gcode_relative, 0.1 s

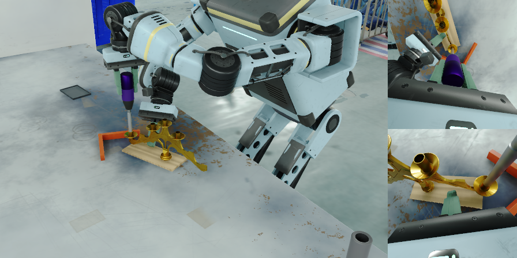R 503 12 784, 53 47 -70, 66 -75 -1, 0. L 548 -37 955, 0 1 -100, 99 -17 0, 36. Base. Camera 1000 1012 1442, -48 -73 -48, -84 54 1

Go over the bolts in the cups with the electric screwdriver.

T1 G91 G1 X0.0 Y0.0 Z0.0 A0.0 B0.0 C0.0 S0.2
T2 G91 G1 X0.0 Y0.0 Z0.0 A0.0 B0.0 C0.0 S0.3
